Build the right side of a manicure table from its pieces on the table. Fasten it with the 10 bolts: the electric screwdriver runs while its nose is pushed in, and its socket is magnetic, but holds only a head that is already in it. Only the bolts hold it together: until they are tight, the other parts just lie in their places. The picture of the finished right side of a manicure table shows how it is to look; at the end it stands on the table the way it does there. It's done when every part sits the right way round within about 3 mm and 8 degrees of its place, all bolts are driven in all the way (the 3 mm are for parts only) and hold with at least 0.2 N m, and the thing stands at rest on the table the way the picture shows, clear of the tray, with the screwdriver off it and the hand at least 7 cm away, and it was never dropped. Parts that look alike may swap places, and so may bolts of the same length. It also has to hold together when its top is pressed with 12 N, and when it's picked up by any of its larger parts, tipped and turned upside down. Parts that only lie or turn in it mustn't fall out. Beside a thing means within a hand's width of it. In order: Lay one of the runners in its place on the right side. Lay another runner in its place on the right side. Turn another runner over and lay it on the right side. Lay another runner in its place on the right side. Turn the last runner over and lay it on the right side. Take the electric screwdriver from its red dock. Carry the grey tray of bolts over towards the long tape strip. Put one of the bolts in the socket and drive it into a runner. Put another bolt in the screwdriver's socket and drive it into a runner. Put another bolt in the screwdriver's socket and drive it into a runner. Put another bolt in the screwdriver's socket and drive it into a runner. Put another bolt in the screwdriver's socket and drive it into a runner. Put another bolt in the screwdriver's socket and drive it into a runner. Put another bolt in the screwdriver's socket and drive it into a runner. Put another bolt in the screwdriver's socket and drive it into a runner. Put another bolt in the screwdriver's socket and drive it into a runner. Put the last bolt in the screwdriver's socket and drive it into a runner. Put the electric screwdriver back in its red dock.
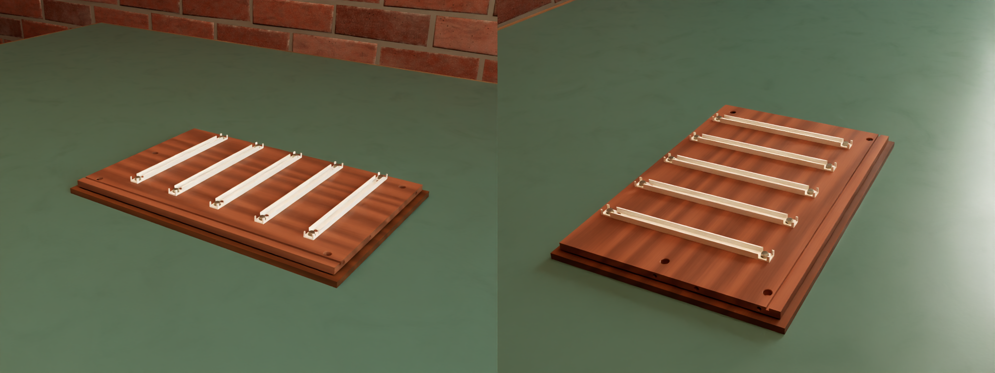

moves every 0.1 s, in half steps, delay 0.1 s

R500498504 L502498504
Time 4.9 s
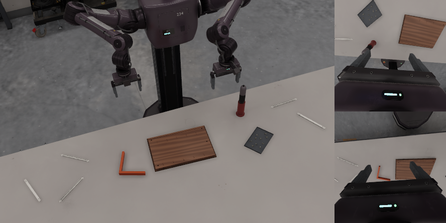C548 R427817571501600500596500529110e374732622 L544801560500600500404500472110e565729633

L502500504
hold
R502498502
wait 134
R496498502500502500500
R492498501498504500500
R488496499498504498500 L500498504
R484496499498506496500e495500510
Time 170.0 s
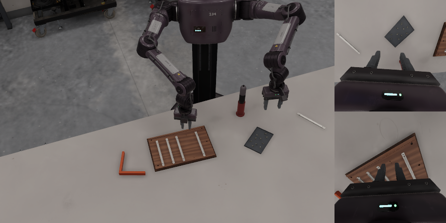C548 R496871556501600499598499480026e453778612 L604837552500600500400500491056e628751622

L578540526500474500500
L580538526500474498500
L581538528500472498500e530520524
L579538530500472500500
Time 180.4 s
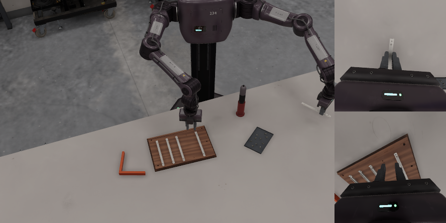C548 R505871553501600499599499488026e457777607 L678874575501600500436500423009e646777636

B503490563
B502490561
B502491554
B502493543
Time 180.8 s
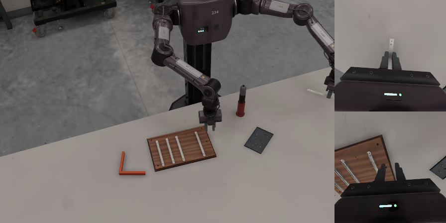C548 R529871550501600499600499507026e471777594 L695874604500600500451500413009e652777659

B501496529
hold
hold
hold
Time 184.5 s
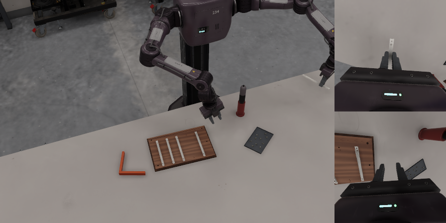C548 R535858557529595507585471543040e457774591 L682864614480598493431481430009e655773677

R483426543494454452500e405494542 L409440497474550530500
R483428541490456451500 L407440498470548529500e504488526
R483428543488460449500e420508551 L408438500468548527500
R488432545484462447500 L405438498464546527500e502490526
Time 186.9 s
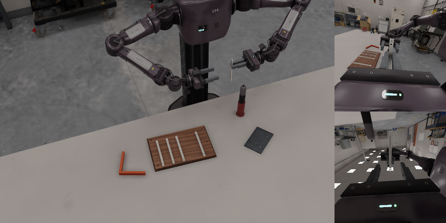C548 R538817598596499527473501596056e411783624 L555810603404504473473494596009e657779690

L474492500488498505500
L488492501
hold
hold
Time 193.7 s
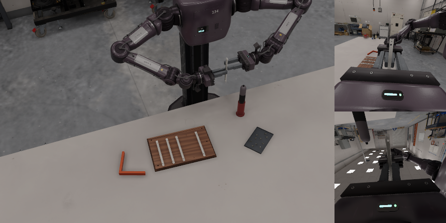C548 R551818603596499528472500596009e418788616 L550809603404500472472501596036e656779685

hold
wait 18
R496498500 L508498505
R492498499 L523498508
R484498499 L541500513502500498500
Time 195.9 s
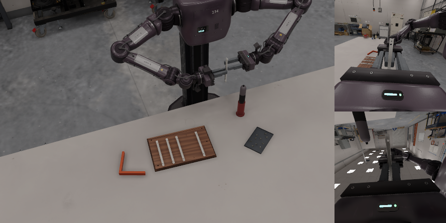C548 R551818603596499528472500596009e417788616 L551809603404500472472501596036e657779685

R478502496496498502500 L556504518502502494500
R473508488489498507500 L564514521503502486500
R472518478479500512500 L570528520508500475500
R469532468465498519500 L568542519511500463500
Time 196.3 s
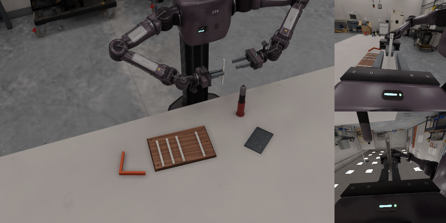C548 R546819601596503528472503596009e415786619 L563811606404506472472501596036e657778696

R467542461456494526500 L564550519512500455500
R466546455450490530500 L562556517514500451500
R466550449444486533500 L564558517516502447500
R466552449445480535500 L566558517516502445500
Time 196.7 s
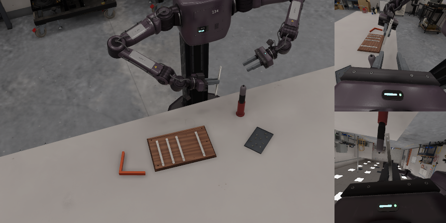C548 R539828592592528527465527590009e415782619 L577822610411538473472501596036e657776704

R464552449449478536500e529468464 L566558517516500445500
R462550449451474536500 L566558519516500445500e501482468
R462546449451472536500 L568556521516500445500
R462546449455468536500 L568554519516500447500
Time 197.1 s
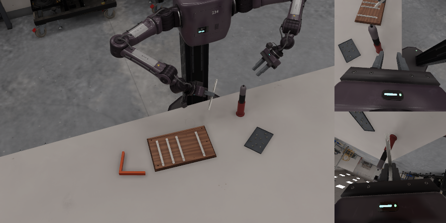C548 R531840580576561523441547566009e420775612 L592835613434573480472501596036e657773701

R460548447459466537500 L568554517516502447500
R457546443461464537500 L568552517516502445500e495474440
R455546439467464537500 L566550519516500447500
R450548434473466534500 L560542517514500453500
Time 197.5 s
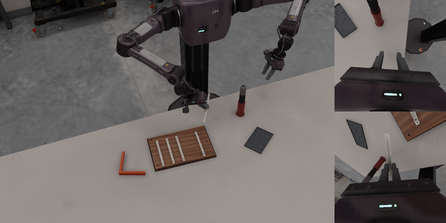C548 R522850567550585515415543531009e431768603 L608847617468594491473500596036e657769692

R448550430475466532500 L549534516511500461500
R448556426478468530500 L535522511506500471500
R448556426482470530500 L521512508505500484500
R450554430484470529500e574522472 L508504505503500492500
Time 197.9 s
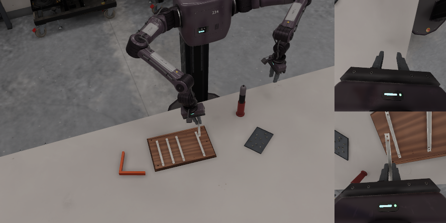C548 R511862551523597508403523500009e445764596 L619855620496600498472500596036e656767683

R459550437488474525500e566538477 Le497494488
R466546455491480519500
R478542472495486512500e541536489
R487536489497494506500 Le500500494
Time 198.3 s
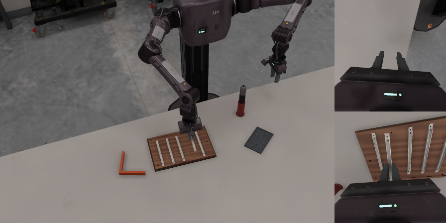C548 R502873537503600501402504480009e459769591 L620855620500600500472500596036e655766682

R496526500e512528495
R498516504 Le500494494
R497516506500500500500
R498506502
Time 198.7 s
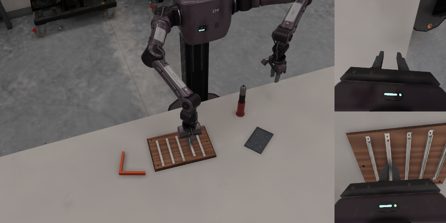C548 R500879535500600500403500477009e461775590 L620855620500600500472500596036e655765682

R500498500
hold
hold
R498500502
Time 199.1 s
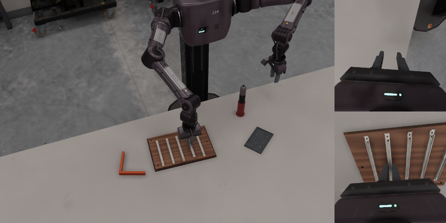C548 R500880535500600500403500477009e461777590 L620855621500600500472500596036e655766682

hold
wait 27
R498502502
R498504502
R498506504
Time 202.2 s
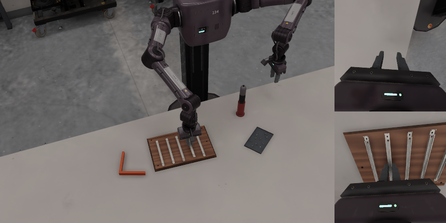C548 R500881535500600500403500477009e461777590 L620855620500600500472500596036e655766682

R498508504
R498508504
R498506502
R500504502
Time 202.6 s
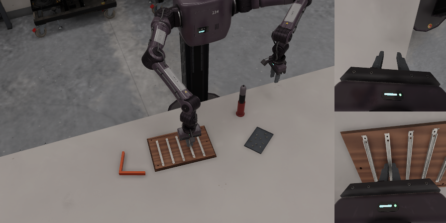C548 R500883536500600500403500477009e461778590 L620855620500600500472500596036e655766682

R500502502
R498502502
R498504502
hold
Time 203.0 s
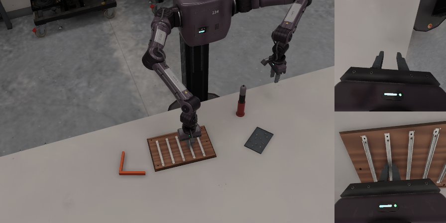C548 R500884535500600500403500477009e461779590 L620855620500600500472500596036e655766682

R500504502
Re512500499
hold
hold
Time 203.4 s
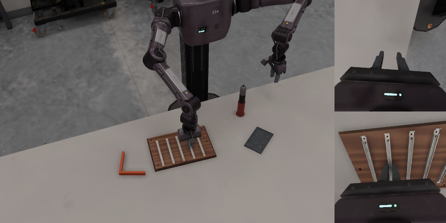C548 R500884535500600501403500477009e463778590 L620855621500600500472500596036e655765682

hold
hold
hold
hold
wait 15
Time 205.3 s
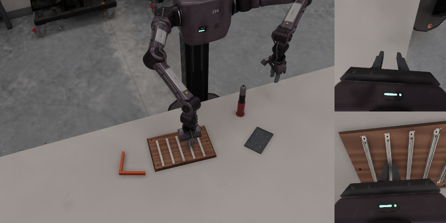C548 R500884535500600500403500477009e463778590 L620855621500600500472500596036e655765681

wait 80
R498500502
R498498502500500500517
hold
hold
hold
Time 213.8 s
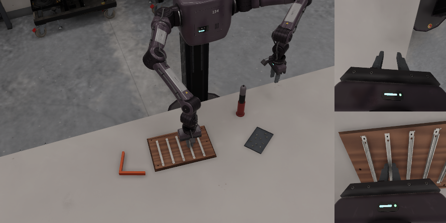C548 R500884535500600500403500477009e462778590 L620855620500600500472500596036e655765682

hold
hold
hold
R498494502
R498484502
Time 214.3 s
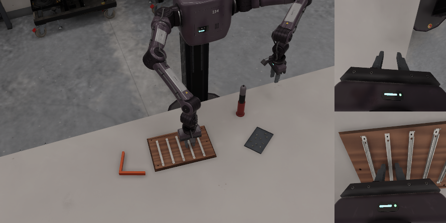C548 R500884535500600500403500477026e462778590 L620855620500600500472500596036e655765682

R500468502
R500456502
R498454502
R498458504
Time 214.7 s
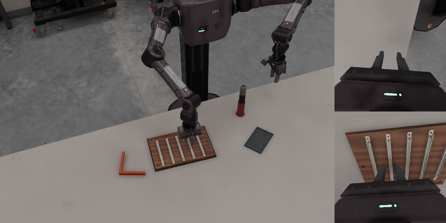C548 R500878535500600500403500477026e461774590 L620855620500600500472500596036e655765682

R498468504
R498480502
R498492502
hold
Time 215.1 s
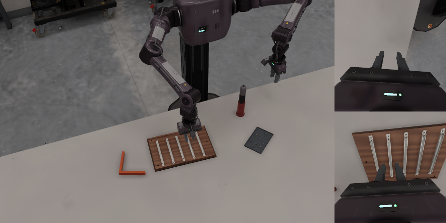C548 R500871536500600500403500477026e459771591 L620855621500600500472500596036e655765682

hold
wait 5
R498494502 L500496500
R498482502e508484499 L498482502
R498468502e510468499 L498466502e500472496
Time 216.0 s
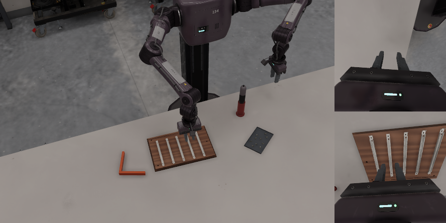C548 R500870535500600500403500477026e459770591 L620855620500600500472500596036e655765682

R498458504e508462497 L498458502e500456494
R500460504e508464497 L498462502e500458494
R498474502 L498474502
Le500488494
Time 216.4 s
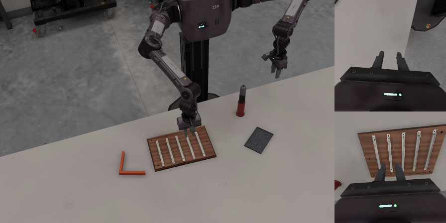C548 R500862536500600500403500477026e459762591 L620846620500600500472500596036e655758682

hold
R500498502 L500498502
hold
hold
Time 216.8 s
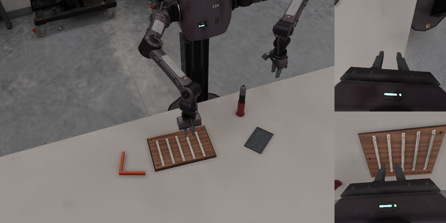C548 R500861535500600500403500477026e459761591 L620846620500600500472500596036e655756682

hold
hold
R498498502
hold
hold
L498498502
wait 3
L498496500498500500534
L494492500498492500500
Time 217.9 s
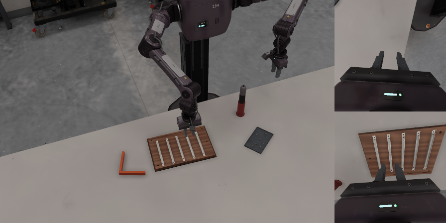C548 R500861535500600500403500477026e459760591 L620846620500600500472500596036e655756682

L488484497500480500500
L479472490500466500500e492474473
L473460484500452500500e485460467
L464452481500440498500e481452463
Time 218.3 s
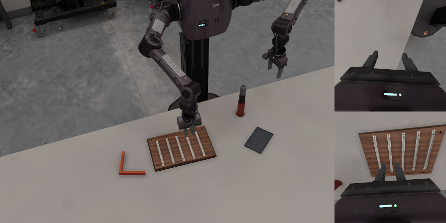C548 R500861535500600500403500477026e459760591 L617841618500600499454501589070e655754680

L458448479500432500500e475450460
L454448476500434500500e473450458
L450456472500444500500e466452453
L441470467500458500500e459456443
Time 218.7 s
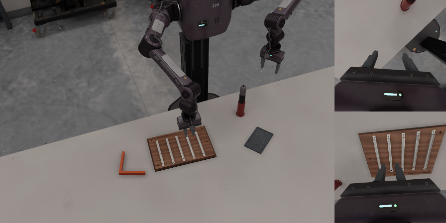C548 R500861535500600500403500477026e459760591 L608830613500600499417501556070e650743673

L434480459500472500500
L426490452
L418496451e442488423
L416498449
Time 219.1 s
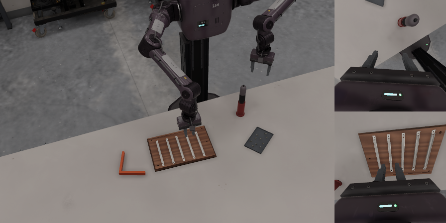C548 R500861535500600500403500477026e459760591 L592827603501600500409501541070e640736659

L420498450
L430500456
L441500465e446500452
L460500477
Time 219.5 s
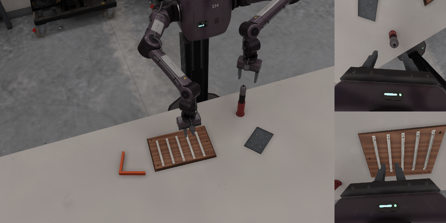C548 R500861535500600500403500477026e459760591 L575827592501600500409501542070e627735644

L477500488
L492500497
hold
L502498504500498500500
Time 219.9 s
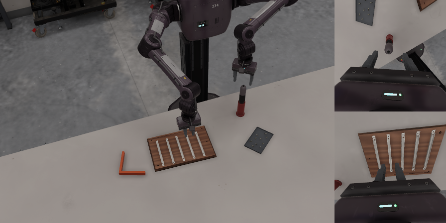C548 R500861535500600500403500477026e459760591 L571827589501600500409501542070e621735639

hold
hold
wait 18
L500502502498500500480
L502506504
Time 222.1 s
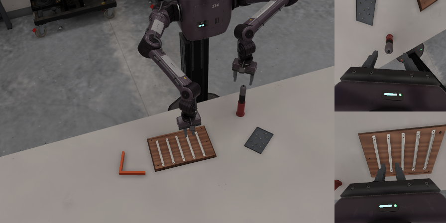C548 R500861535500600500403500477026e459760591 L571827589501600500409501541070e621735639

L506514505500500502500
L508528505
L508542505
L504556506
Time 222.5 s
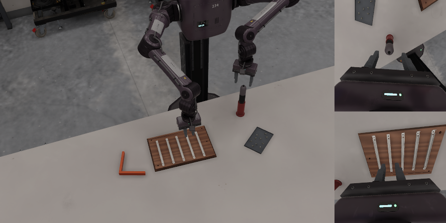C548 R500861535500600500403500477026e459760591 L572831589500600500409500541057e622737639

L502564506e495530482
L502564504
L502558502
L500548502
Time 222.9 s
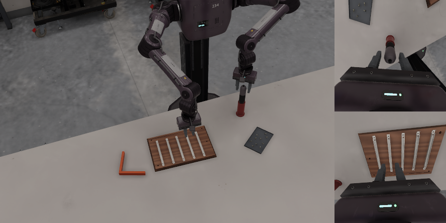C548 R500861535500600500403500477026e459760591 L572844590500600500409500541050e622743636

L500534502
L500520502
L500508502
hold
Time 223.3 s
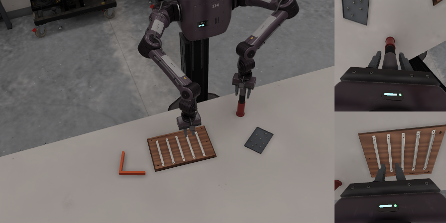C548 R500861535500600500403500477026e459760591 L572853590500600499409500541050e622748634

hold
L500498504500500500460
L500498504500500500460
L500498502500500500460
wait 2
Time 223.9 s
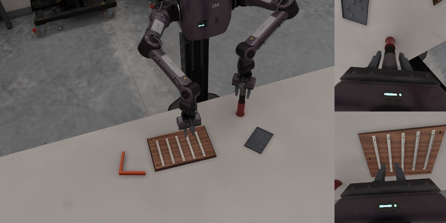C548 R500861535500600500403500477026e459760591 L572853590500600499409500541050e622749634

L500500504500500500465
L498500504
hold
hold
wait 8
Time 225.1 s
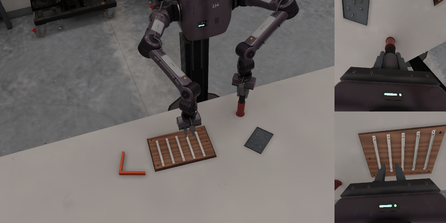C548 R500861535500600500403500477026e459760591 L572853590501600499409501541032e621748634

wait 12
L500494504
L500486502
L500470502
L500454504e499474508
L500444504
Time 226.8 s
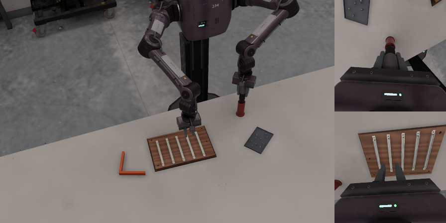C548 R500861535500600500403500477026e459760591 L572849590500600500409500541032e622747635

L502438502
L502434502
L500434500
L500440502e495470512
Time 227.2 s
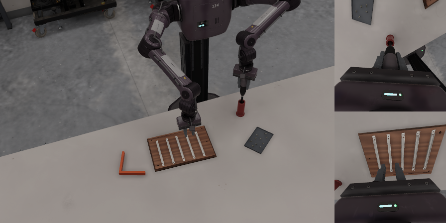C548 R500861535500600500403500477026e459760591 L572835590500600499409500541032e623740638

L502448502
L500460504
L500474504
L500486502
